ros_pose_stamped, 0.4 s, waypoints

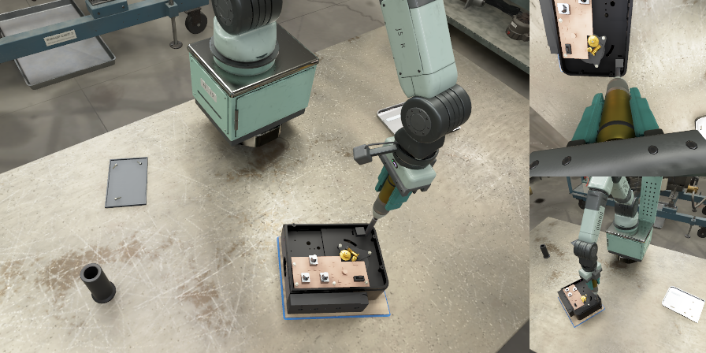R 474 -8 220, -1 4 -100, -95 31 2, 34. Camera 662 -489 829, -46 40 -80, 57 82 8
pose: {position: {x: 0.4742, y: -0.0078, z: 0.2201}, orientation: {x: -0.586, y: 0.810, z: 0.017, w: 0.008}}
gripper: {position: 0.0335}

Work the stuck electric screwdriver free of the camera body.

pose: {position: {x: 0.4741, y: -0.0089, z: 0.2210}, orientation: {x: -0.586, y: 0.810, z: 0.014, w: 0.002}}
gripper: {position: 0.0237}
